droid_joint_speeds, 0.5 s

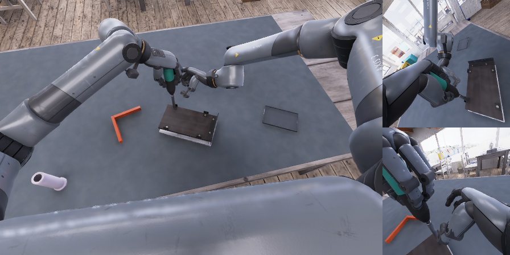R joints 80 46 -114 75 -133 -23 -73, 582 -15 130, -18 77 -61, 96 26 4, 28, tips 17 16 108, 27 77 109, 6 44 75, -13 40 66. L joints 41 40 -43 108 70 -67 -17, 542 14 213, 1 -3 -100, -26 97 -3, 25, tips 17 -27 124, 25 -67 124, 6 -69 124, -14 -61 121. Torso joints 717. Base. Camera 113 -8 691, 45 -6 -89, -12 -99 0

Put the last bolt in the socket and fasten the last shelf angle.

[0.02, 0.14, 0.01, 0.29, 0.26, -0.05, 0.38, 0.70, 0.000, 0.000, 0.000, 0.000, 0.000, 0.000, 0.000, 0.000, 0.000, 0.000, 0.000, 0.000, 0.00, 0.00, 0.00, 0.00, 0.00, 0.00, 0.00, 0.90, 0.000, 0.000, 0.000, 0.000, 0.000, 0.000, 0.000, 0.000, 0.000, 0.000, 0.000, 0.000, 0.000, 0.000, 0.000, 0.000]
